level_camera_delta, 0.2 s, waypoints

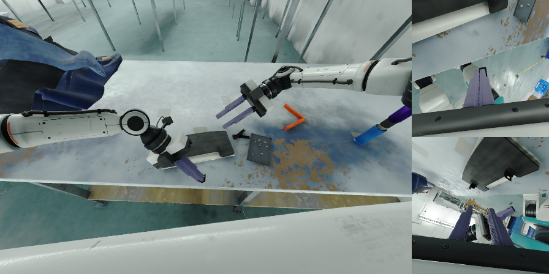R 61 376 348, -82 44 -36, 50 26 -83, 36. L -23 451 162, 58 76 -27, 81 -57 13, 0. Base. Head -6 54. Camera 531, 0 81 59, 100 0 0

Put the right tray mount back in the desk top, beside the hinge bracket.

R500500500500500500500 L491505505524534497500 B500500500
